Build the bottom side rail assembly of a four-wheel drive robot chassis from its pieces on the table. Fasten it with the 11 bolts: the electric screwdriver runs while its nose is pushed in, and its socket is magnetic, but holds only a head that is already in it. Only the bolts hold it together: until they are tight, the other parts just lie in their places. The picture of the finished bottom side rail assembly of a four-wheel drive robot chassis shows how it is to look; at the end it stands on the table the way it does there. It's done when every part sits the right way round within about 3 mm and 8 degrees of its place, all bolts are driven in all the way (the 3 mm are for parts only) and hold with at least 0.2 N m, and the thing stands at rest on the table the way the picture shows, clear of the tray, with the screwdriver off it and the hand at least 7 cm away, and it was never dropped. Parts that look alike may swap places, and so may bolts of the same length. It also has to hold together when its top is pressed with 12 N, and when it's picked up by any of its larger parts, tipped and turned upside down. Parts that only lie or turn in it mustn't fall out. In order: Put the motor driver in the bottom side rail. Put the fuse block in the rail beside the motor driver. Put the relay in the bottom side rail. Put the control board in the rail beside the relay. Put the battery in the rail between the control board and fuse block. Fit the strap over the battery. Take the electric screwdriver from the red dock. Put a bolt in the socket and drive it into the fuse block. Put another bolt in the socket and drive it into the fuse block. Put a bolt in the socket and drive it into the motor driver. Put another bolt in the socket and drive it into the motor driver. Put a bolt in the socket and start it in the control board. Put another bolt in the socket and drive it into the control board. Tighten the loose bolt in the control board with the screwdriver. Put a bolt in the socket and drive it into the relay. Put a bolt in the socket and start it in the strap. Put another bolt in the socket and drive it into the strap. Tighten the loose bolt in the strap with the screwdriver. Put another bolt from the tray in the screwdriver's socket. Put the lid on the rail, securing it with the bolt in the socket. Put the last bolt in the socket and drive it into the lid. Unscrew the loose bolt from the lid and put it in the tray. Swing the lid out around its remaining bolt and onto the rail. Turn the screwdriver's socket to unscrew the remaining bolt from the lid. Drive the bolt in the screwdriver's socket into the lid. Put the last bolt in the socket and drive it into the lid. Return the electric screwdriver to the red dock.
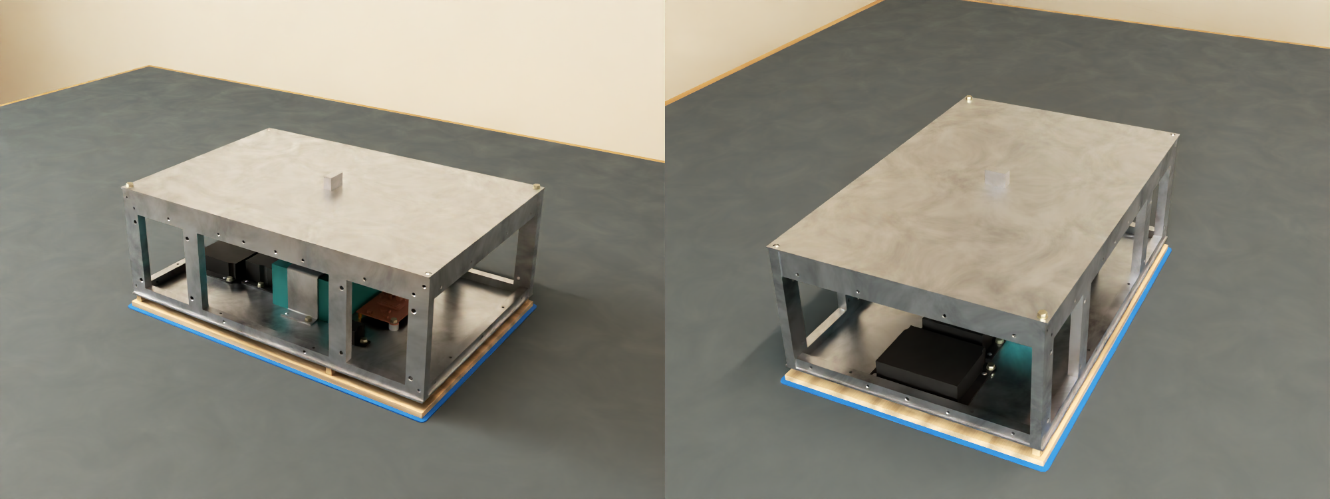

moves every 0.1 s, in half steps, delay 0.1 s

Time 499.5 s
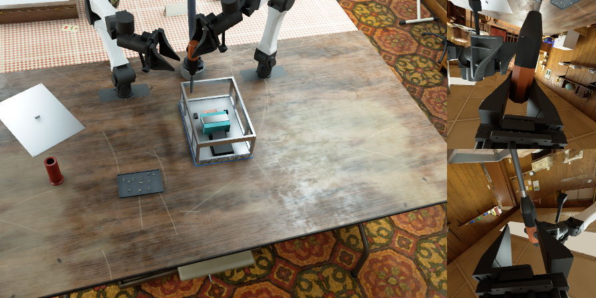C551 R481758544594504467533490594050 L496745544420530448555500416034

R497514449532524507500
R497516447535524506500
R497520447535524506500
R497522447536524509500
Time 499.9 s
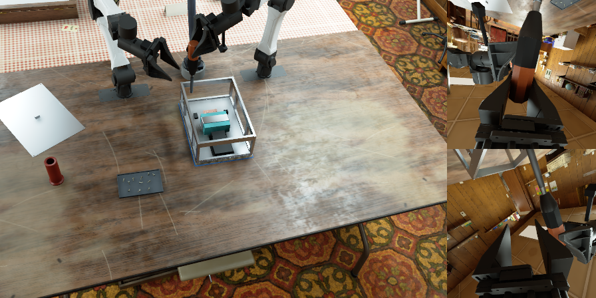C551 R481761534588516455548473584050 L496745544420530448555500416034

R497524447536524509500
R497524449536524509500
R496528451537524507500
R496528451534524508500
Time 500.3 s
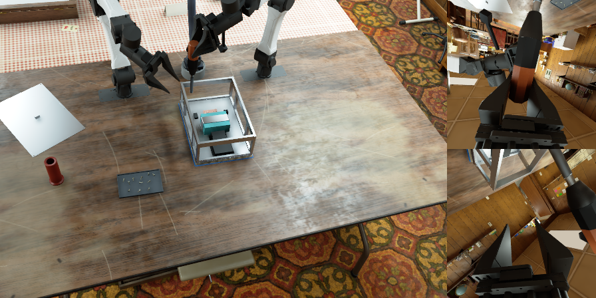C551 R481765524579533448561458567050 L496745544420530448555500416034

R497528453534524508500
R496528455534524508500
R497530458534524508500
R497530456534526508500
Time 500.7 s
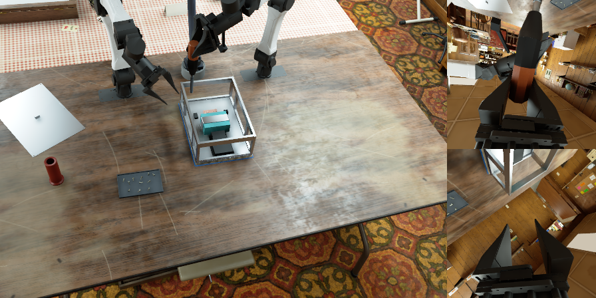C551 R480770515569549446572448545050 L496745544420530448555500416034

R497530456534526508500 L492468494
R496532455534526508497
R496534455534526508496
R496534455533526510497
